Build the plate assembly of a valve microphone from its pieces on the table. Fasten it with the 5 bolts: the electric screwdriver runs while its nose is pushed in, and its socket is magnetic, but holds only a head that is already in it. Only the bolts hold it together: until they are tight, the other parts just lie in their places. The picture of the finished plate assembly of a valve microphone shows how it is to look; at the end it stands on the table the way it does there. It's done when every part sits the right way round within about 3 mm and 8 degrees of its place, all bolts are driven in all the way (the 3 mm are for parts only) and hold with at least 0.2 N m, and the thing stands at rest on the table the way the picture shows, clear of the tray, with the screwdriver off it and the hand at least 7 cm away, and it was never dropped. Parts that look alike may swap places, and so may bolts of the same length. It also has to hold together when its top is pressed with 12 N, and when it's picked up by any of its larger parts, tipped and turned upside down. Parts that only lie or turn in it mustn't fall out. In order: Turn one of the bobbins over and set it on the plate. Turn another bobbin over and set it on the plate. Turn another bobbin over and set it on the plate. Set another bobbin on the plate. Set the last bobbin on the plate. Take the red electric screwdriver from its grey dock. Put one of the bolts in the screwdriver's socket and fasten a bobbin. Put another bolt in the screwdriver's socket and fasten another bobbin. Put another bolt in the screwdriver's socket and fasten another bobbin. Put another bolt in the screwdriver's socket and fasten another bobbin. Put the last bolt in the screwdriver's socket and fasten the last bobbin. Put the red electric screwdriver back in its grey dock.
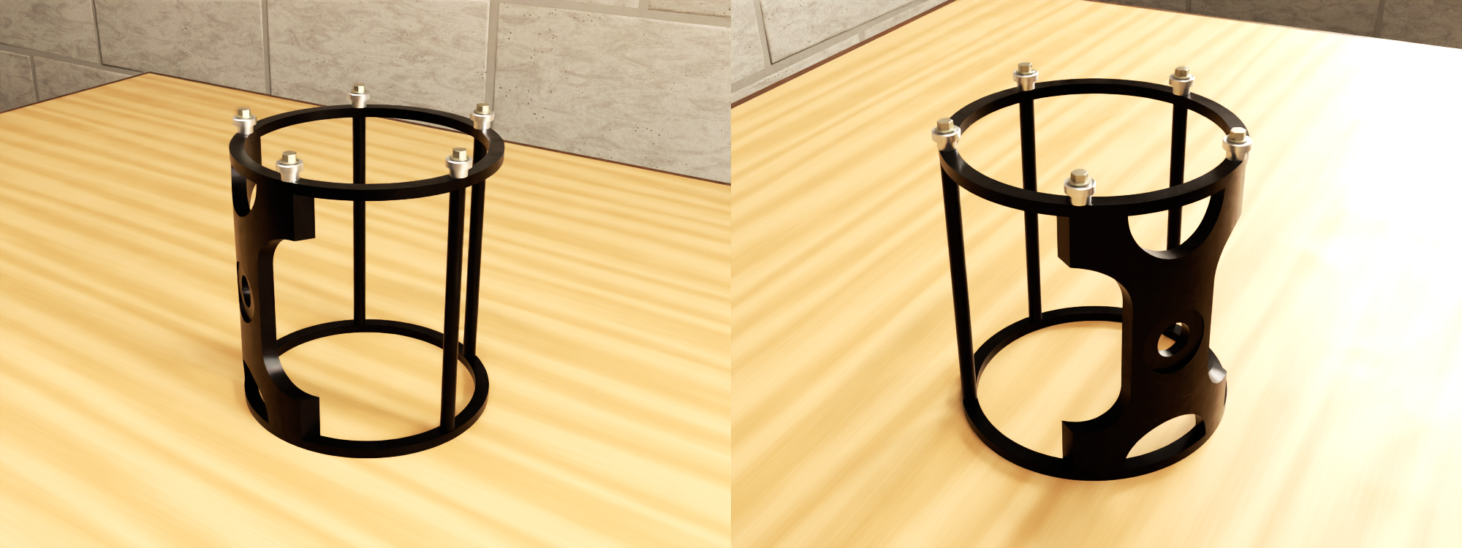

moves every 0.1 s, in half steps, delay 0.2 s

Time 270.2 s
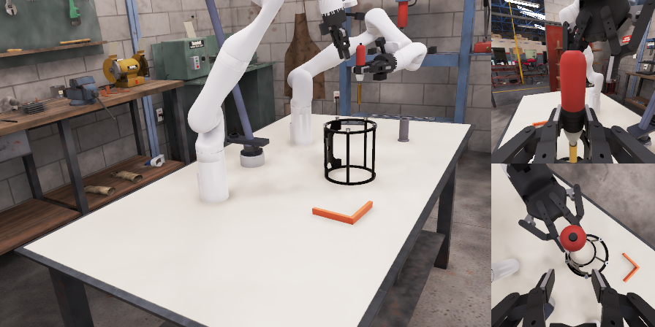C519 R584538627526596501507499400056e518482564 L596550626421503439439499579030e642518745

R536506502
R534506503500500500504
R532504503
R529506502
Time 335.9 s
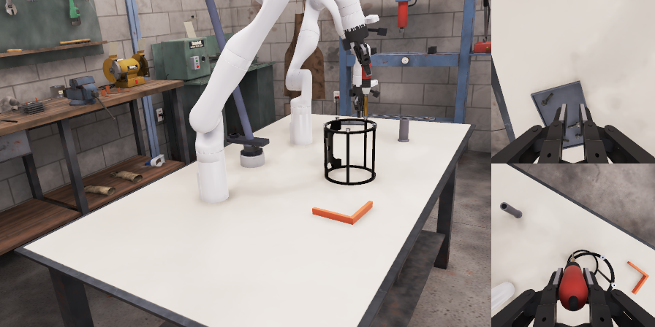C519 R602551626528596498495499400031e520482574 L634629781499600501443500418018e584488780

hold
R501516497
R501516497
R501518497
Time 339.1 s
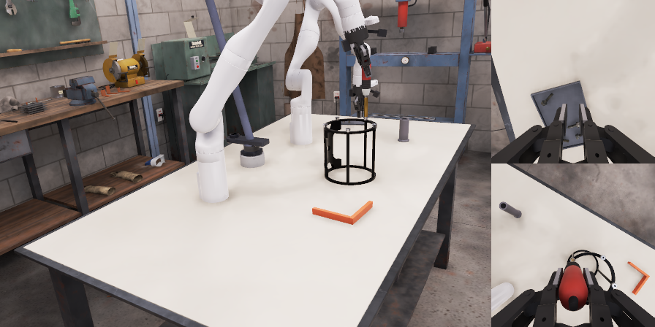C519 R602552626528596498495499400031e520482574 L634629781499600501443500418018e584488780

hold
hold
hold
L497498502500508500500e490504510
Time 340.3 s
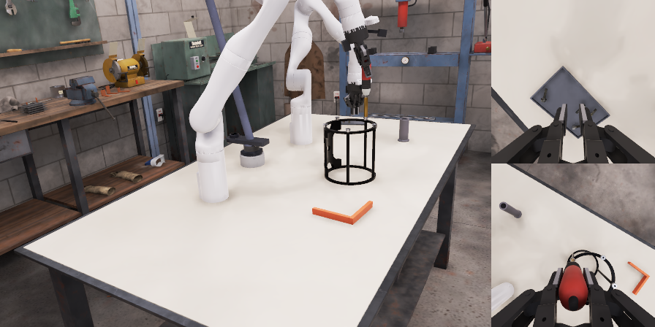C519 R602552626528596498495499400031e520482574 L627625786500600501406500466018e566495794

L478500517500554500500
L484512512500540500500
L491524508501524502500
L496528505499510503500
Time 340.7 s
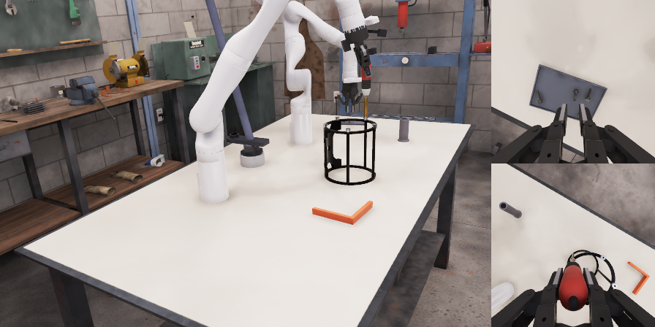C519 R602552626528596498495499400031e520482574 L622624790501600501400501506018e555504804

L498522501
L502514499500500500500
hold
hold
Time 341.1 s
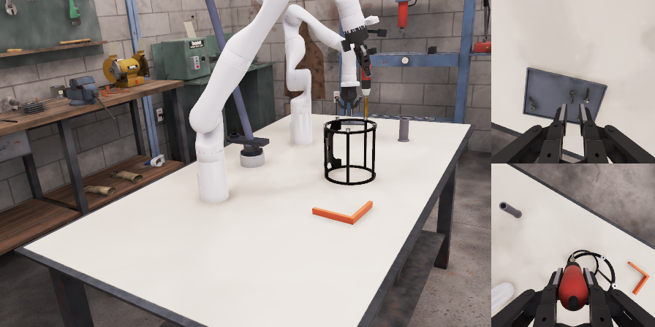C519 R602552626528596498495499400031e520482574 L621629790500600500401500510018e557507806

hold
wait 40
L500504500500500500492
L500512500500502500500
L500520500
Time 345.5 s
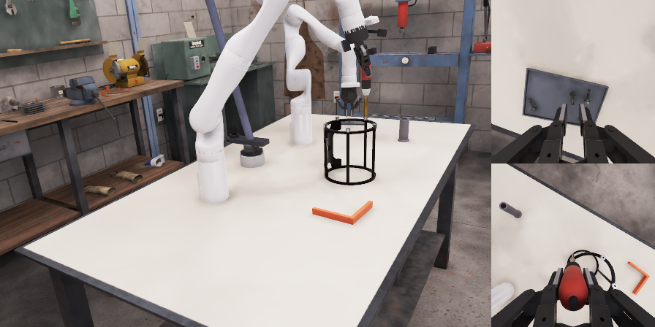C519 R602552626528596498495499400031e520482574 L622629790500600500401500510018e557507806

L500526500500502500500
L500528500
L500524500
L500516500502502499500
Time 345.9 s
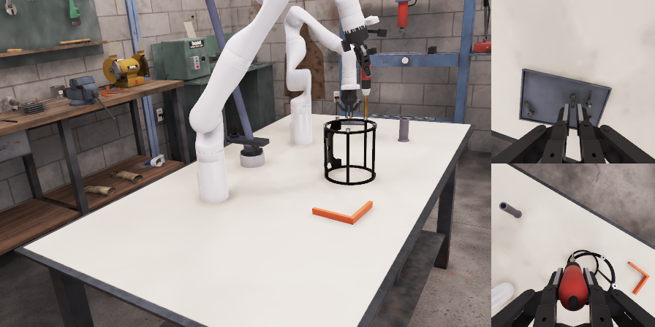C519 R602552626528596498495499400031e520482574 L622634790500600500401500512010e559510808

L498508501
hold
hold
L501500502500500500490
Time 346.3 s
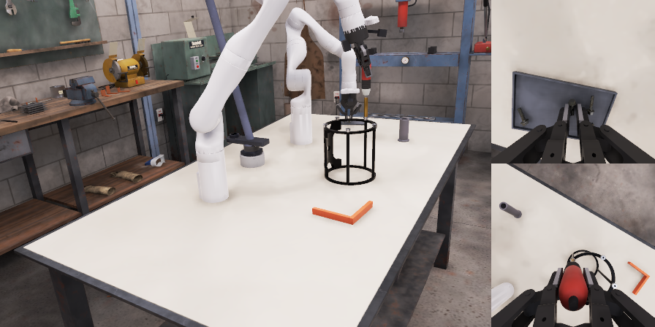C519 R602552626528596498495499400031e520482574 L622637790500600501401500513010e560511809

hold
hold
hold
hold
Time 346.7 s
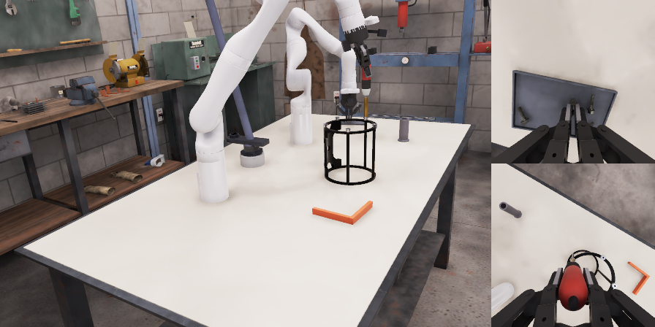C519 R602552626528596498495499400031e520482574 L622637790500600501401500513004e560511809

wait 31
L500498500
L499490498
L500482496
L497472488497500502500
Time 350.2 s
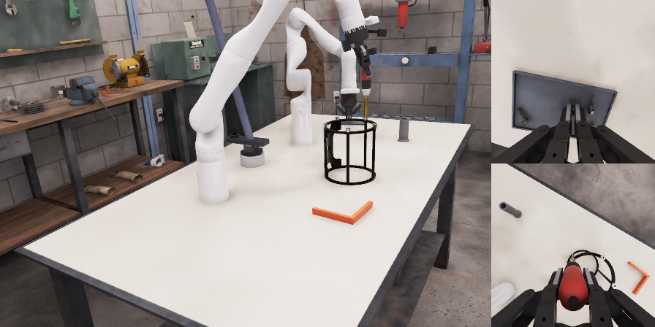C519 R602552626528596498495499400031e520482574 L622637790500600501401500513003e560510808

L494464473493502504500
L491460452488504507500
L487464429484506512500
L484468417479506512500
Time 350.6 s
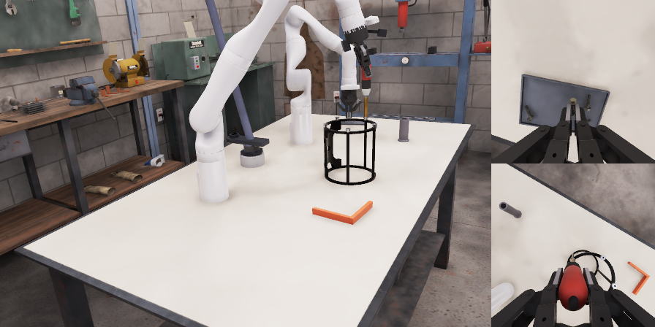C519 R602552626528596498495499400031e520482574 L621630786499600497401499513003e558507806

L484474408477508513500
L484476405477508513500e521514509
L483474403476508514500
L482472404475508512500
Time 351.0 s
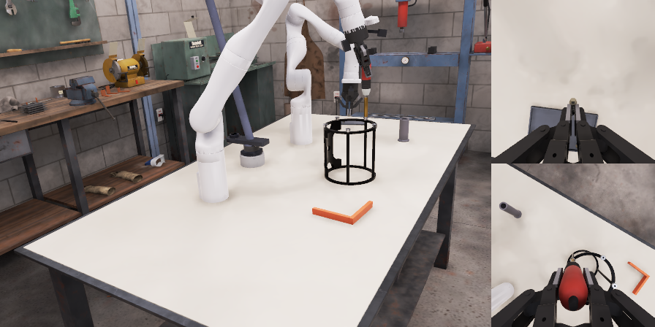C519 R602552626528596498495499400031e520482574 L617623768490598484402493519003e562506805

L483472403475508512500
L483474403475508512500
L483474406475508512500
L481474407475506512500
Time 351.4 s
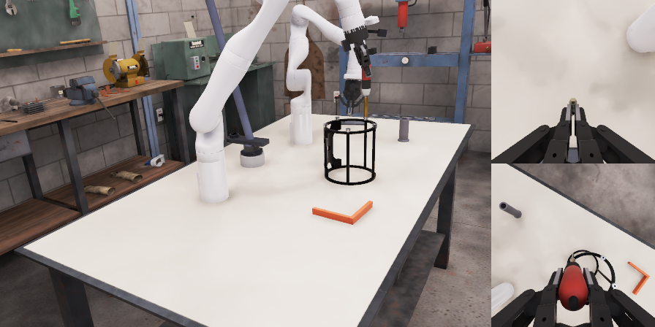C519 R602552626528596498495499400031e520482574 L614617748481593468404489526003e568509806

L480474405474506511500e536532514
L480474405475506510500
L480474405475506510500
L481472407474506511500
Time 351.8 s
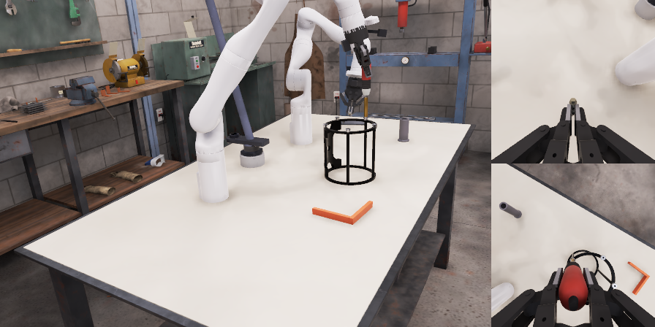C519 R602552626528596498495499400031e520482574 L610611728472584454407487533003e575514808

L482472409474506511500
L485470410473504509500
L484470408474504508500
L484470408474504508500e559552503
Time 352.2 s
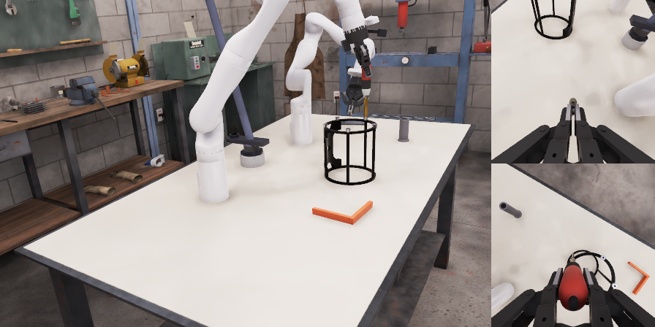C519 R602552626528596498495499400031e520482574 L606605708463572441409486540003e586521809

L485470407474504508500
L484468408473504509500
L482468409473504509500
L484470408474502508500
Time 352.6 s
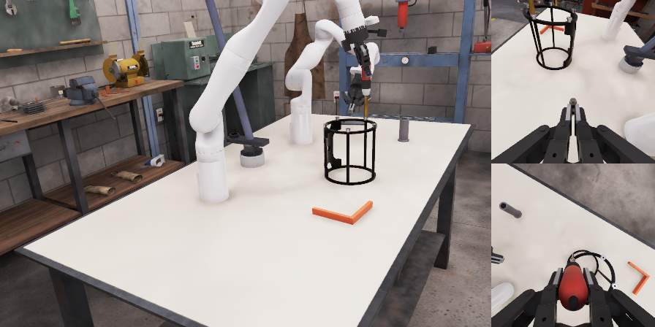C519 R602552626528596498495499400031e520482574 L602598688457558431412489545003e600531808

L484470405473502506500
L483470406473502506500
L482472409473502506500
L481472407474500508500
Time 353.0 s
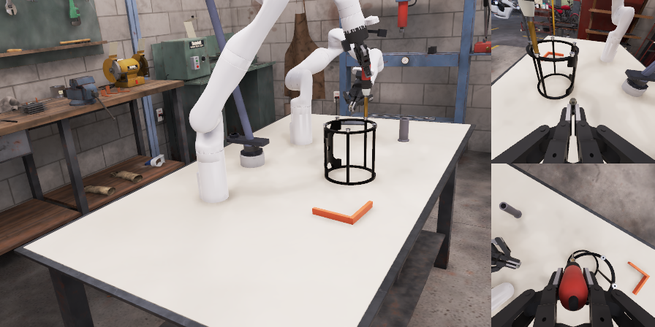C519 R602552626528596498495499400031e520482574 L599591668452542423414493550003e616544802

L481474407474500508500
L482478413476500507500
L484486424480500505500
L487500438486498504500
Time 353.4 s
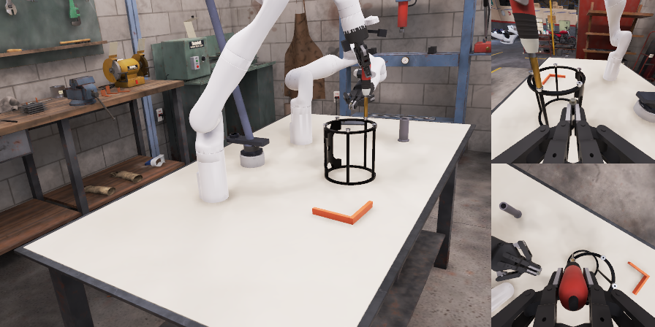C519 R602552626528596498495499400031e520482574 L594586648448524418415497552003e633559790

L491512452491498501500
L493522465496498500500
L496522472
L497518483
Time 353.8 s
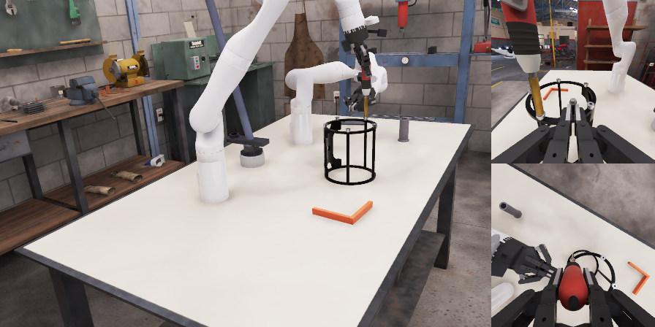C519 R602552626528596498495499400031e520482574 L592586636448515416415500553003e641569780

L499510491
L500504496
hold
hold
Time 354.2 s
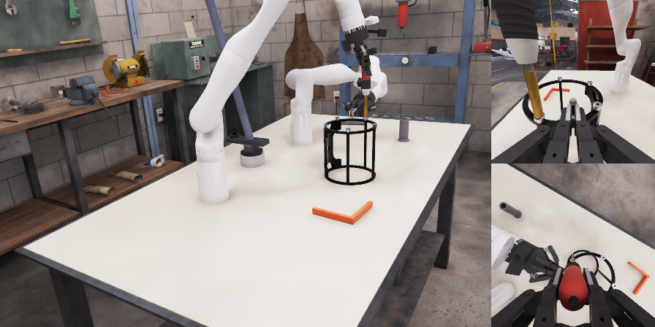C519 R602552626528596498495499400031e520482574 L591589632448515416415500552003e643571777

hold
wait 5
L500504500
L500508500
L500508500
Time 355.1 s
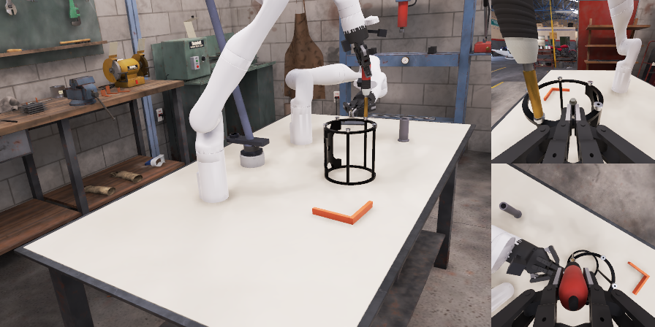C519 R602552626528596498495499400031e520482574 L591589632449516416415500552003e643571777

L500508500
L500508500
L500508500
hold
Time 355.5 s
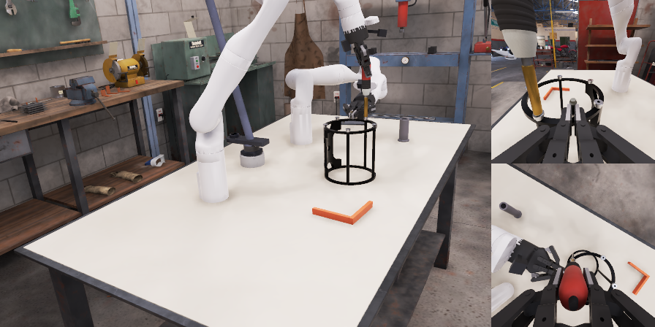C519 R602552626528596498495499400031e520482574 L591591632448515416415500552003e643573777

L500510500
hold
hold
hold
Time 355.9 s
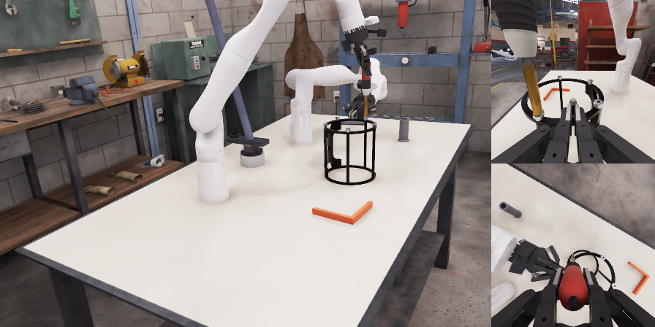C519 R602552626528596498495499400031e520482574 L591591632448514416415500552003e642574777

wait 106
R502514499
R502508499
R499496498
R497484499
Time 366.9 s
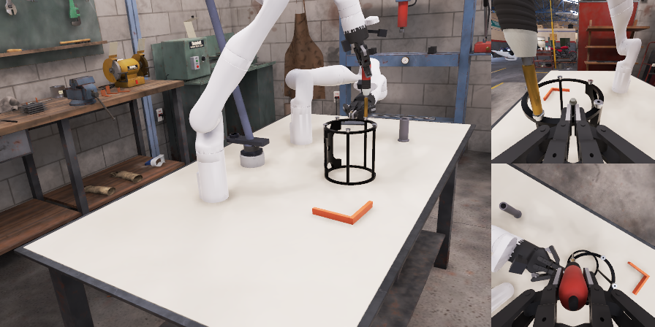C519 R602552626528596497495499400031e521482574 L591591632448514415415500552003e642574778

R488470503
R477454509498498501500
R463456519498494501500
R456472523498492501500
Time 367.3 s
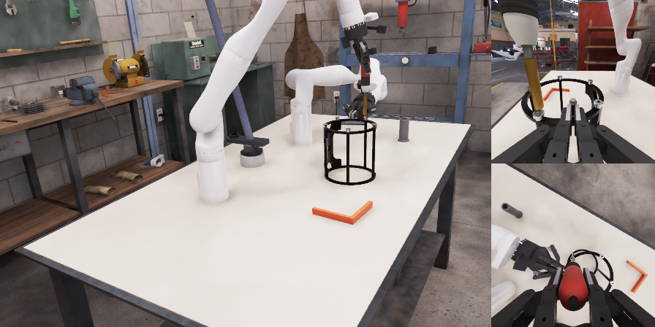C519 R599547627528596498496499400031e518481575 L591591632448514415415500552003e642574778

R460484523500492500500
R471496517500494500500
R483506507
R493506504
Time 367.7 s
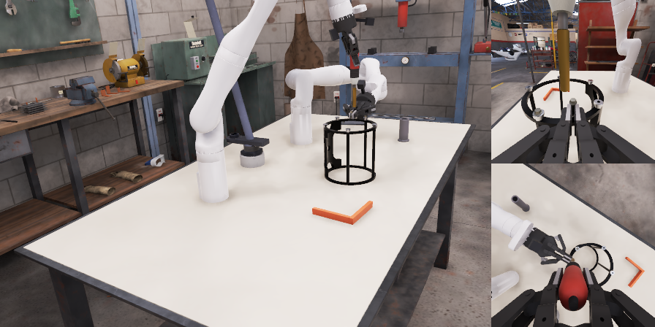C519 R591543631528596498501498400031e513478576 L591591632448514415415500552003e642574777

R498502501
hold
hold
L500508500
hold
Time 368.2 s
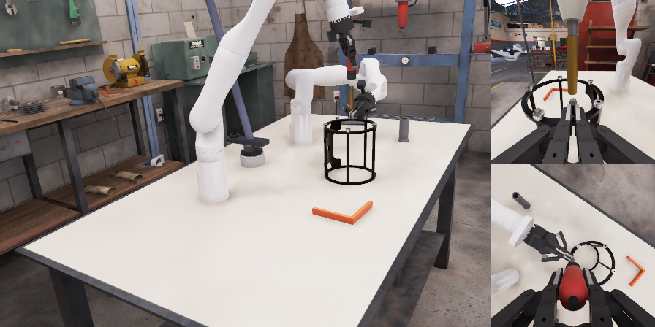C519 R590544631527596499501498400031e513478575 L591591632448514415415500552003e642574778

hold
hold
hold
hold
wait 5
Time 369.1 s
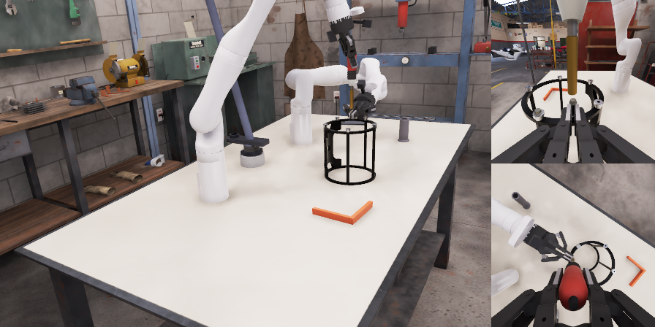C519 R590544631527596499501498400031e513478575 L591591632448514416415500552003e642573777

hold
hold
hold
hold
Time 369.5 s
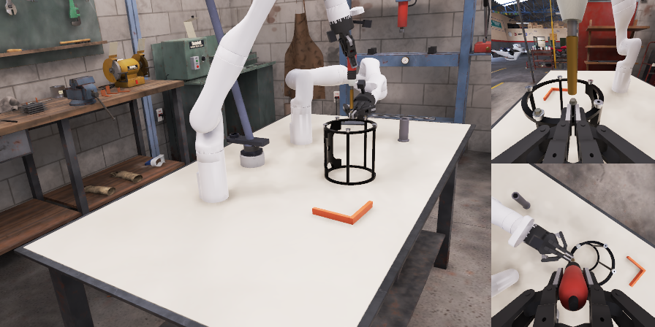C519 R590544631527596499501498400031e513478575 L591591632448514416415500552003e642573777

hold
hold
hold
hold
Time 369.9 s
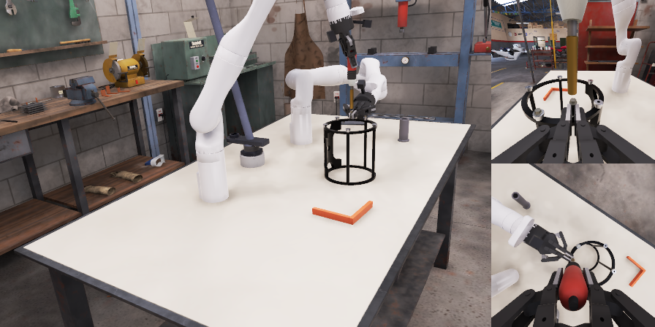C519 R590544631527596499501498400031e513478575 L591591632448514416415500552003e642573777

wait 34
R501502502
R500510504
R500514504
R501512502
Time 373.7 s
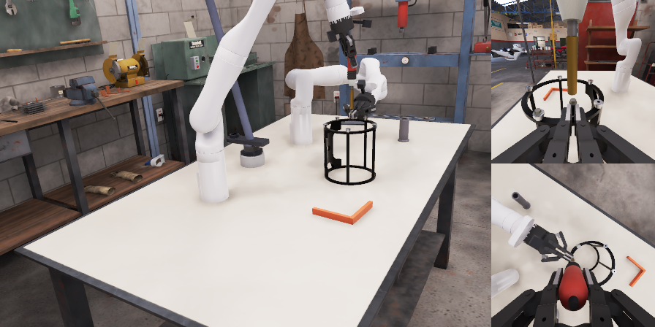C519 R591545632527596499501498400031e513478575 L591591632448514416415500552003e642573777

R500508500
R498510501
R498514501
R500514500
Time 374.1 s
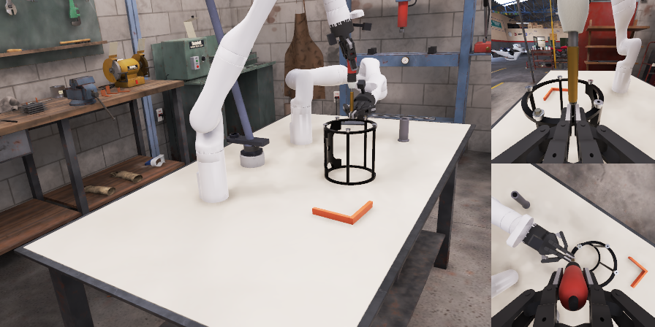C519 R591547632528596499501498400031e513478575 L591591632448514416415500552003e642573777

R502514499
R502512499
R502508499
R500496500
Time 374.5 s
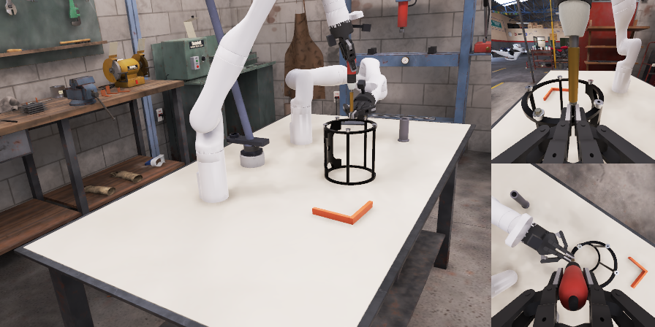C519 R591548632528596498501497400031e514478575 L591591632448514416415500552004e642574777

R500500500
hold
hold
hold
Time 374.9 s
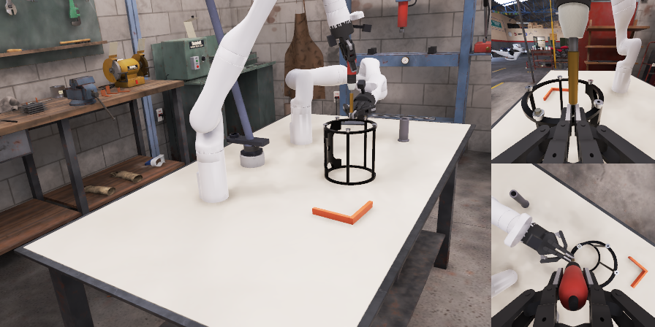C519 R590548632527596498501498400031e513478575 L591591632448514416415500552004e642573777

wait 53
L500508500502500499514
L500508500502500499509
hold
R500498500
R500494500
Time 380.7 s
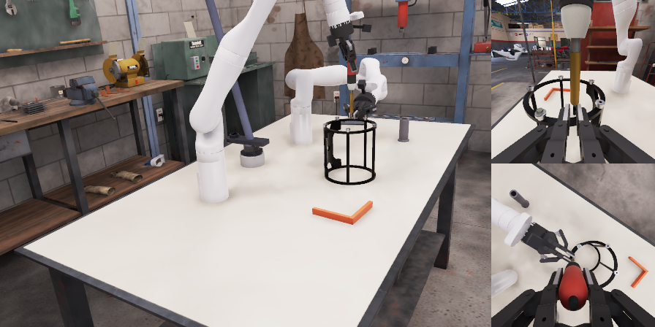C519 R590548632527596498502498400031e514478575 L592591632449514415414500552014e642574778

R501486502
R503476501 L497506502
R501466502 L497502502
R498460501 L497498502
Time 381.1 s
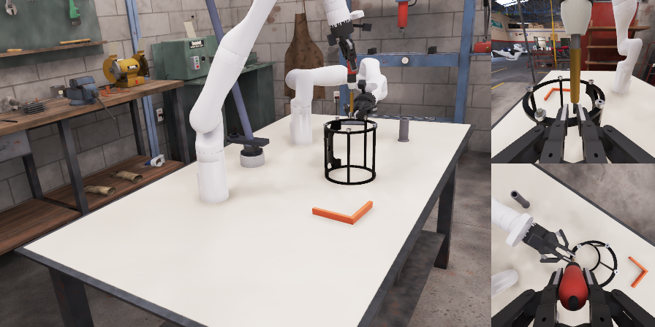C519 R591546632527596499502498400031e514478576 L591591632449514415414500552014e642574778

R491464501 L501492506
R484474500500498500500 L508488514502500499505
R465490504502494499500 L519488533504500500500
R449502504502494499500 L526490552508498507503
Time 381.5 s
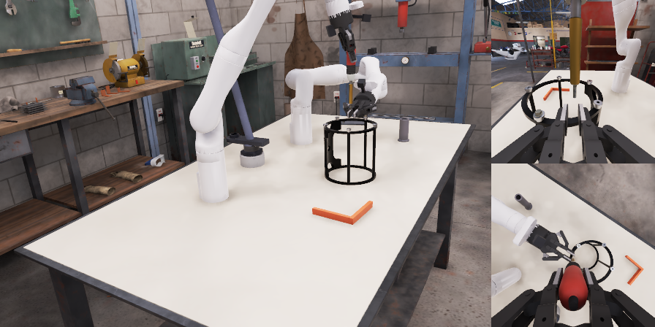C519 R589539632527596499502498400031e512477577 L592589634449515416415500552015e641571779

R446514503500494500500 L529498571521494516500
R457522502500496500500 L522506586535492524500
R477518500 L517516597547488533500
R493510500501498502500 L511524600554484538500e415374549
